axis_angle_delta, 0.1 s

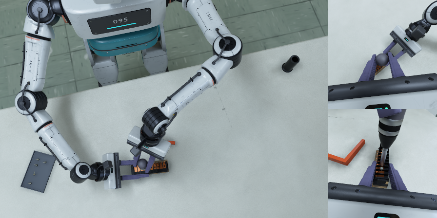R 596 -33 28, 8 83 -56, 99 -11 -1, 38. L 598 -34 177, 35 -28 -89, -63 -78 -1, 35. Base. Camera 727 7 1278, -27 7 -96, 22 97 1

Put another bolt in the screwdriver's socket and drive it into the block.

right position: 0.0 0.0 0.0; rotation: 0.53 0.48 -0.69 0.1; gripper: 2.9
left position: -0.1 0.0 -0.6; rotation: 0.25 0.97 0.03 0.4; gripper: 2.6
base: 0.0 0.0 0.0
